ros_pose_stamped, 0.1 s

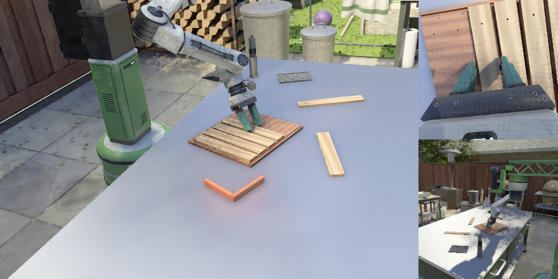R 689 -221 794, 46 -21 -86, -28 -96 9, 50. Base. Camera 1254 -1514 1559, -44 75 -50, 89 45 -10
pose: {position: {x: 0.6888, y: -0.2208, z: 0.7943}, orientation: {x: 0.957, y: -0.124, z: 0.251, w: 0.079}}
gripper: {position: 0.0503}
base: {forward: 0.0000, left: 0.0000, turn_left: 0.000}

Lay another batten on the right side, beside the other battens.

pose: {position: {x: 0.6889, y: -0.2198, z: 0.8019}, orientation: {x: 0.957, y: -0.124, z: 0.250, w: 0.080}}
